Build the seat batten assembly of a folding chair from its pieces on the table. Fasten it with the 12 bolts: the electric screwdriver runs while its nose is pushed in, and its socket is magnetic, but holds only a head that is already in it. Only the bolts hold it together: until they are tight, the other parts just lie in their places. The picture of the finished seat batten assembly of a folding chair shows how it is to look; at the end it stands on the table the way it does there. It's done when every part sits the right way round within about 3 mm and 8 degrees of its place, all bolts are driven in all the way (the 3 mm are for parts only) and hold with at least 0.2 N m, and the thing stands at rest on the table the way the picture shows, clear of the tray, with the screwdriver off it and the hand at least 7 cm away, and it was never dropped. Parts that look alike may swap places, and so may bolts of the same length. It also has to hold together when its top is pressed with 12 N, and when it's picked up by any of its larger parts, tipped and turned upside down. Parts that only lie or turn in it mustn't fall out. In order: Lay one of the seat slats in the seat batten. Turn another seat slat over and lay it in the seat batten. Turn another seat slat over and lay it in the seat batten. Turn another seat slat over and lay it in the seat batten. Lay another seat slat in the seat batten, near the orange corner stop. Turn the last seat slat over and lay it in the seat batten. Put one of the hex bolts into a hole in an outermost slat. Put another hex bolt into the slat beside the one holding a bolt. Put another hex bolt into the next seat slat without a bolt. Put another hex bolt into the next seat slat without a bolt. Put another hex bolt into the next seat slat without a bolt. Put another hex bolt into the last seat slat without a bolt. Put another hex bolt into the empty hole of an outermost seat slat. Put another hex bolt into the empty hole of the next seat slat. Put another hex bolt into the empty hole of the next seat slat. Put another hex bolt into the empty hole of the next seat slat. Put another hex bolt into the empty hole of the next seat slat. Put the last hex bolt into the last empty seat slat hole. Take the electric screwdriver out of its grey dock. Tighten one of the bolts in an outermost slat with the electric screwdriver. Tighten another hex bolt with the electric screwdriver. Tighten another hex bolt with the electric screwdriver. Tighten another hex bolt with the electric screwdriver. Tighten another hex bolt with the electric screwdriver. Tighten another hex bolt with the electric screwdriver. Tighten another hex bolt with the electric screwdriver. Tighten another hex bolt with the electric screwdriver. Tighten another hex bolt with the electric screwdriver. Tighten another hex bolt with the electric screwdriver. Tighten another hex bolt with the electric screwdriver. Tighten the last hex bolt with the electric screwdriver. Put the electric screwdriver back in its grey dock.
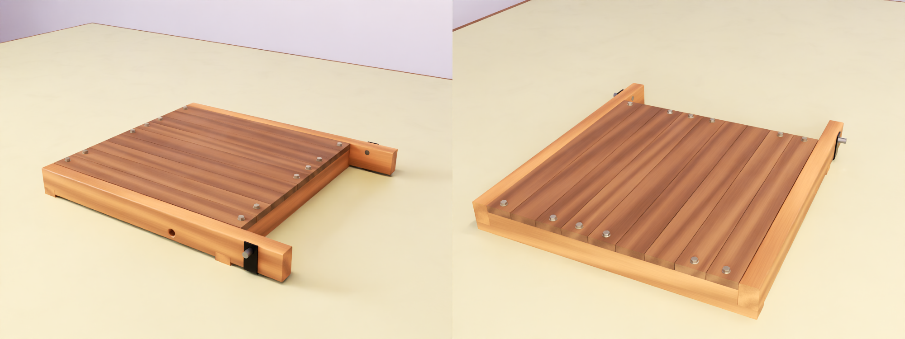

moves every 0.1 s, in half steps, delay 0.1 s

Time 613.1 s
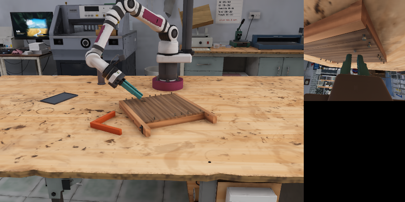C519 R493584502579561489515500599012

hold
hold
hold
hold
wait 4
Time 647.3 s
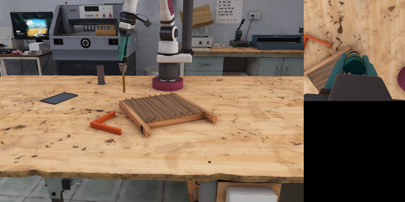C519 R474546509480598505522499598036

R503512493
R502502499
hold
hold
hold
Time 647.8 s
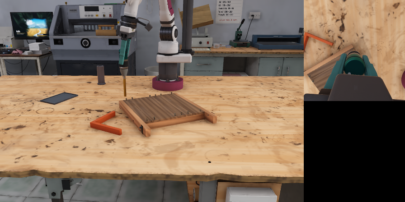C519 R474549508481598504522500598036

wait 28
R503500498
R506502499
R506504499
R503506498
R502508499
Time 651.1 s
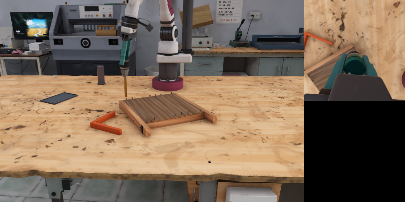C519 R475549508481598504522500598036

R500508500
R501508502
R501506502
R500506500
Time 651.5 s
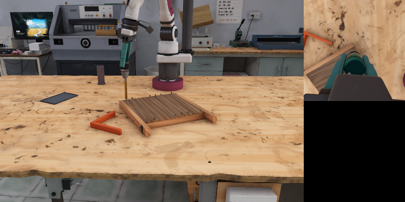C519 R475551508481598504522500598036

R500506500
R500508500
R500508500
R500508500
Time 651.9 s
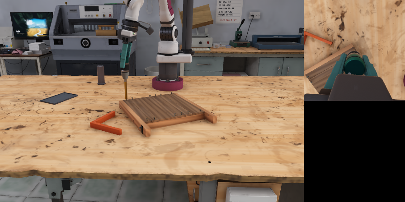C519 R475552508480598504522500598036

R500508500
hold
R500508500
hold
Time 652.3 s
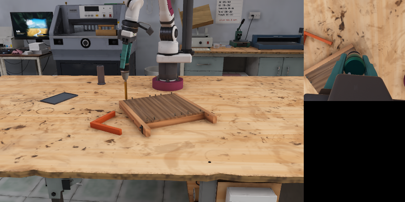C519 R475553507480598505522500598036

hold
hold
hold
hold
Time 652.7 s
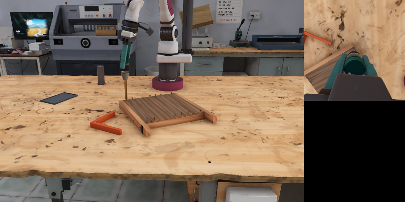C519 R475553507480598505522500598036

hold
R500508500
hold
hold
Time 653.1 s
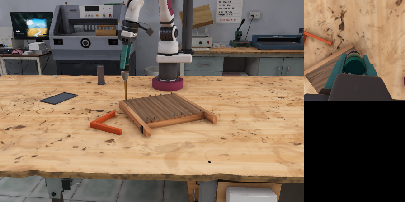C519 R475553507480598505522500598036

hold
hold
hold
hold
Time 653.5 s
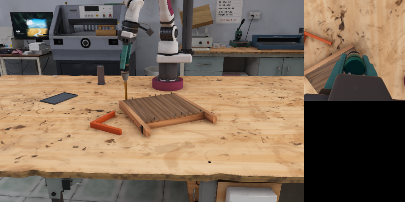C519 R475553507480598505522500598036

R500508500
hold
hold
hold
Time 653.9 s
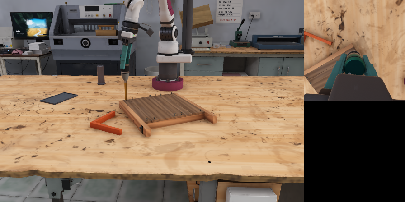C519 R475553507480598505522500598036

hold
hold
hold
R500508500
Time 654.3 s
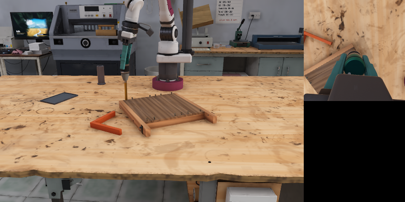C519 R475553507480598505522500598036

hold
hold
hold
hold
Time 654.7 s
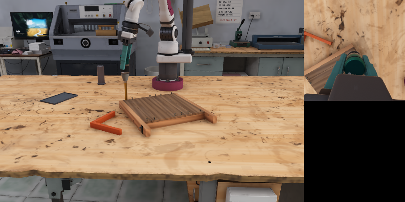C519 R475554507480598505522500598036

hold
hold
R500508500
hold
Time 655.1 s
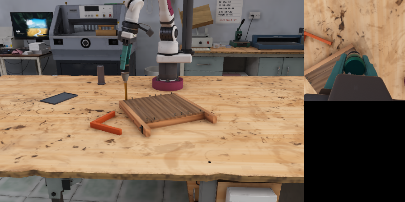C519 R475554507480598505522500598036

hold
hold
hold
hold
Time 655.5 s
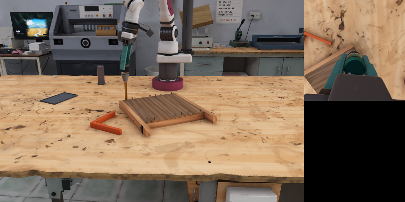C519 R475554507480598505522500598036

hold
hold
hold
hold
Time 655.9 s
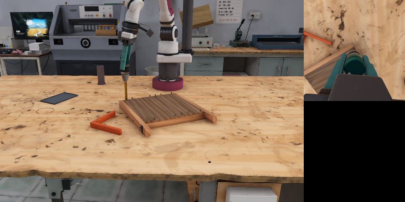C519 R475554507480598505522500598036

hold
hold
hold
hold
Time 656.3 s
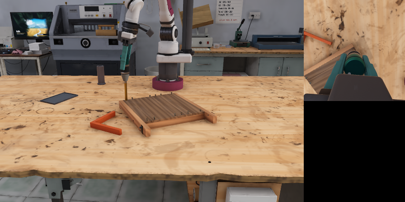C519 R475554507480598505522500598036

hold
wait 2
R500504500
R502498499
R506492499500500504500
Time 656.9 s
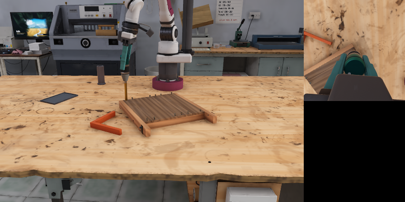C519 R475554507480598505522500598036

R521496497502500515500
R533500497503500524500
R537500496503500524500
R536502495502500522500
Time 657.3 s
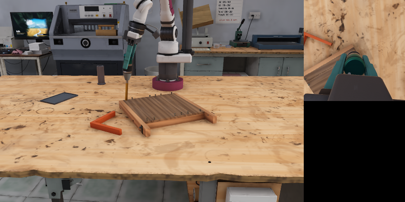C519 R479553507469595506522501598036

R536504495502500522500
R537504496502498522500
R535506496502500520500
R528502497502500515500
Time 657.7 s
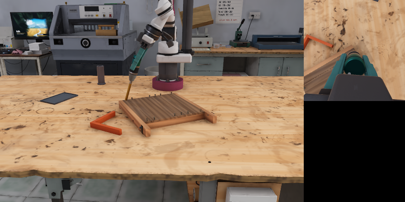C519 R486554506449586508521503598036

R520492498500500507500
R511484498
R498480501499500494500
R490478506499498487500
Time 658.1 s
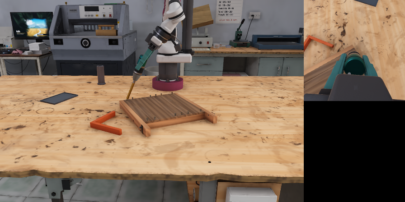C519 R491553506443582509521504598036

R481478511499498479500
R478480513498500473500
R472486512496500470500
R470490513496500470500
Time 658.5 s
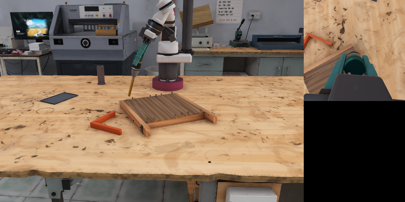C519 R487549508456589508521502598036

R472496512497500472500
R476498510497500476500
R482500509499500482500
R489500504498502489500
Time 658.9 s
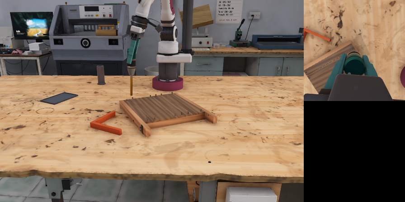C519 R482548510476597505521500598036

hold
R498498501499500498500
hold
hold
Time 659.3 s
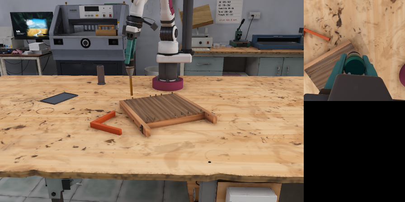C519 R480549511482598504522500598036

hold
hold
hold
hold
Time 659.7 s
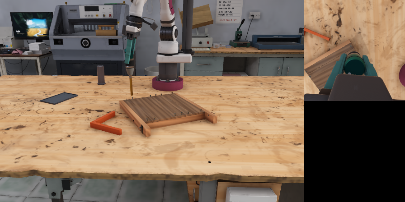C519 R480549511482598504522500598036

hold
hold
hold
hold
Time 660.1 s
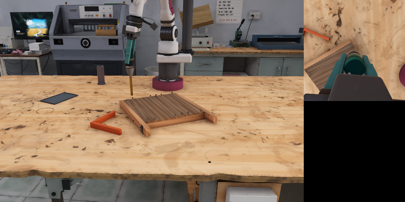C519 R480549511482598504522500598036

hold
hold
hold
hold
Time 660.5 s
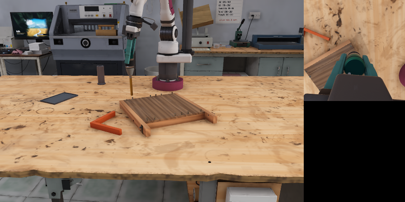C519 R480549511482598504522500598036

hold
hold
hold
hold
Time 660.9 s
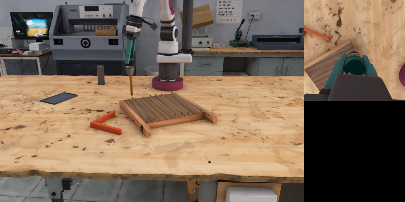C519 R480549511482598504522500598036

hold
hold
hold
hold
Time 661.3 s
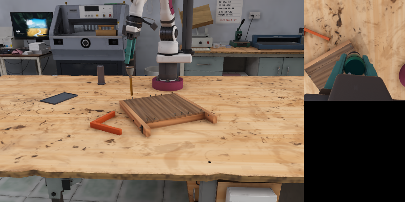C519 R480549511482598504522500598036

hold
hold
hold
hold
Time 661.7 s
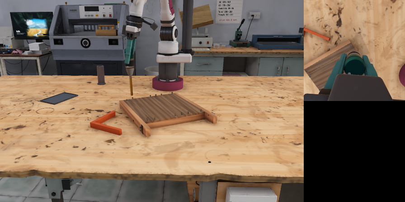C519 R480549511482598504522500598036

hold
hold
hold
R502500499
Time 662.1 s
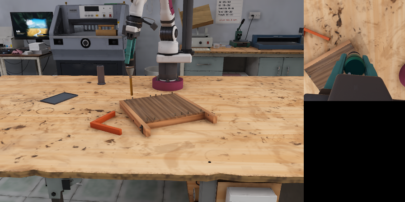C519 R480549511482598504522500598036

R504502500
R505504501
R503506501
R500508500
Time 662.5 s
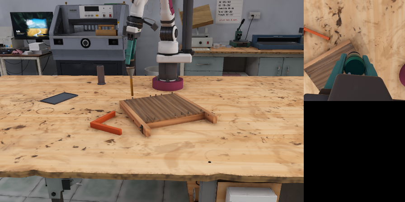C519 R481549511482598504522500598036

R500508500
R500506500
R500506500
R500506500
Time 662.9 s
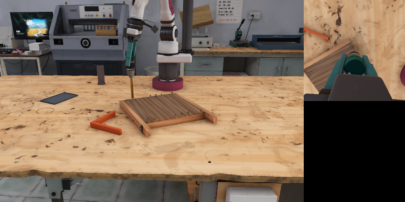C519 R481551511482598504522500598036

R500506500
R500508500
R500508500
R500508500
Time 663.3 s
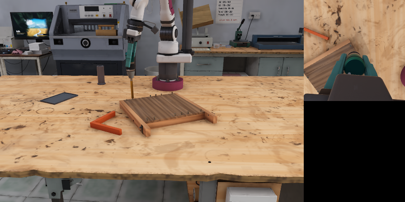C519 R481552511482598504522500598036

R500508500
hold
R500508500
hold
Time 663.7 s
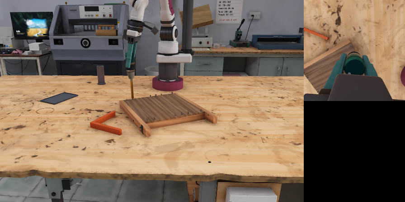C519 R481553511482598504522500598036

hold
hold
hold
hold
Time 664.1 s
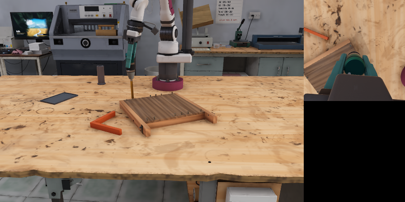C519 R481553511482598504522500598036

hold
hold
R498508501
hold
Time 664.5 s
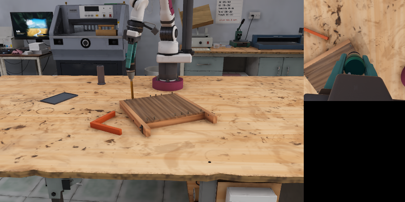C519 R481553511482598504521500598036

hold
R500506500
hold
hold
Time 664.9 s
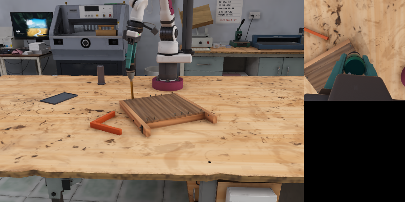C519 R481553511482598504521500598036

hold
R500508500
hold
hold
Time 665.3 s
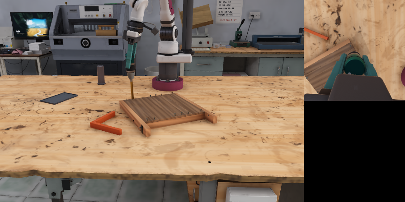C519 R481553511482598504521500598036

hold
hold
hold
hold
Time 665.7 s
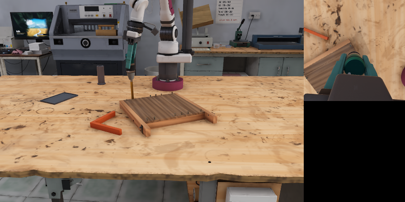C519 R481553511482598504521500598036

R498506501
R498508501
hold
hold
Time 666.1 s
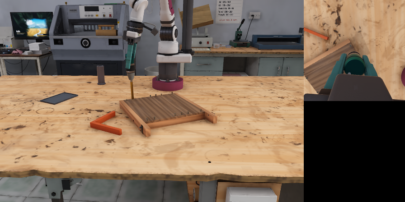C519 R481554511482598504521500598036

R500506500
hold
hold
hold
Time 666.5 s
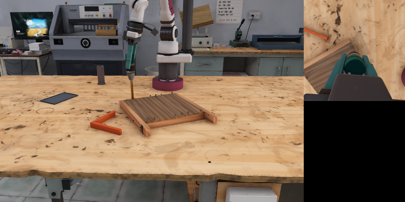C519 R481554511482598504522500598036

R500508500
hold
hold
hold
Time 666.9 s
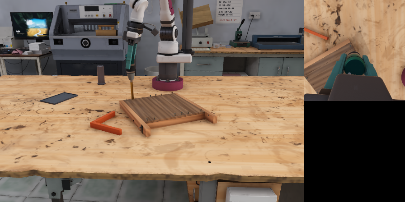C519 R481554511482598504522500598036

hold
hold
hold
hold
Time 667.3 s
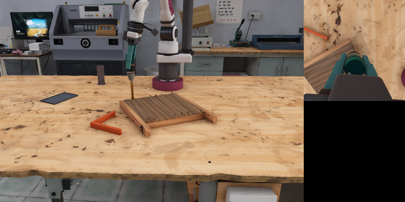C519 R481554511482598504521500598036

hold
hold
hold
hold
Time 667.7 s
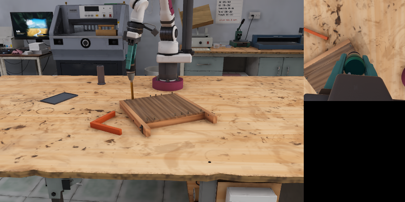C519 R481554511482598504522500598036

hold
hold
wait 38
R504500500500500504500
R512492497501500509500
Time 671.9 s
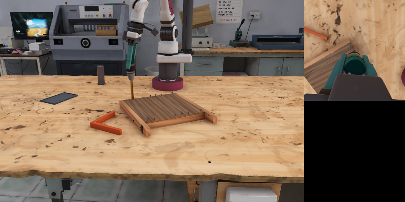C519 R481554511482598504522500598036

R524494497503500517500
R533500497503500524500
R537500496504500526500
R536502495504500523500
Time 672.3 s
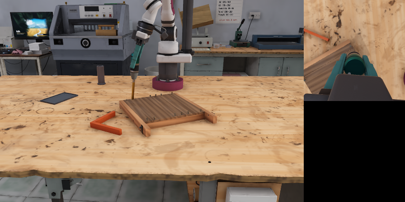C519 R486553510465594506522501598036

R536504495503500521500
R537504496502500522500
R535504496502500520500
R532504495501498518500
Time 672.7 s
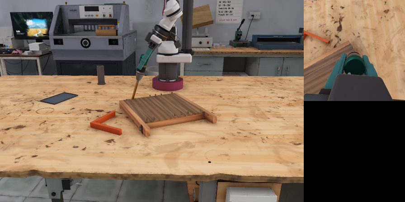C519 R493554509447584509522503598036

R523496496500498512500
R512486497
R504480502499500494500
R498480508498500489500
